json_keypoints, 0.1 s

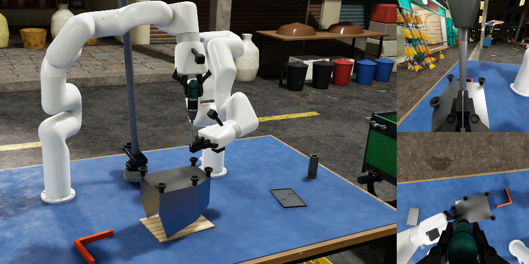R 392 60 478, 38 -2 -92, -10 -99 -2, 34. L 386 84 275, 26 -95 -15, -96 -27 0, 2. Camera 1766 -600 882, -84 42 -34, 43 90 5
{"right": {"points": [345.6, 62.9, 588.9, 394.5, 87.0, 478.6, 388.9, 33.1, 477.7]}, "left": {"points": [354.3, 198.6, 293.2, 375.6, 81.4, 275.0, 396.6, 87.2, 274.9]}}

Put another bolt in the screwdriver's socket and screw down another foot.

{"right": {"points": [346.7, 70.7, 587.9, 394.4, 70.4, 477.3, 389.2, 50.9, 477.0]}, "left": {"points": [338.4, 193.4, 294.2, 373.6, 79.7, 276.0, 392.1, 87.2, 275.9]}}
